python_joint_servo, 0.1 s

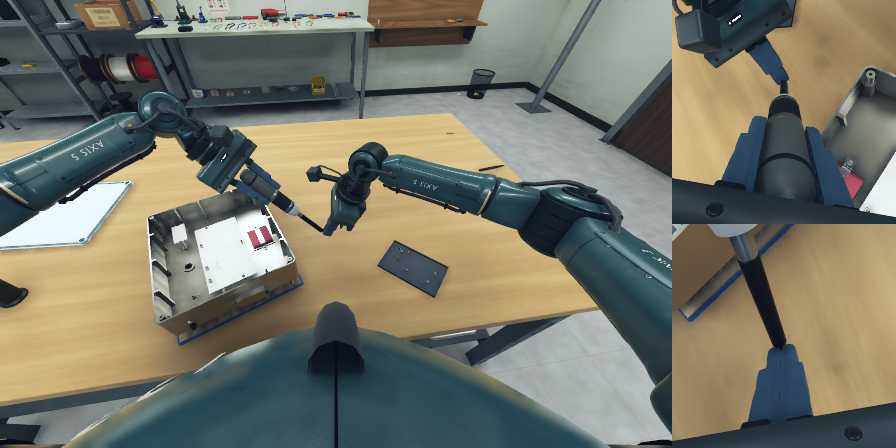R joints 71 20 -81 82 -97 70 -31, 492 19 74, 0 38 -92, 100 0 0, 0. L joints 72 50 -68 93 -70 72 -97, 494 140 194, -1 -65 -76, -71 54 -45, 29. Torso joints 357. Base. Head 0 48. Camera 108 0 523, 67 0 -74, 0 -100 0
right.servo_j([1.231, 0.343, -1.420, 1.439, -1.696, 1.219, -0.538])
right.gripper.move(0.000)
left.servo_j([1.255, 0.869, -1.192, 1.626, -1.214, 1.264, -1.697])
left.gripper.move(0.029)
torso.move(0.357)
base.move(0.000, 0.000, 0.000)
head.move(0.000, 0.839)

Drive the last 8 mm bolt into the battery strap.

right.servo_j([1.231, 0.343, -1.419, 1.439, -1.694, 1.219, -0.540])
left.servo_j([1.252, 0.873, -1.190, 1.632, -1.213, 1.255, -1.697])
left.gripper.move(0.016)
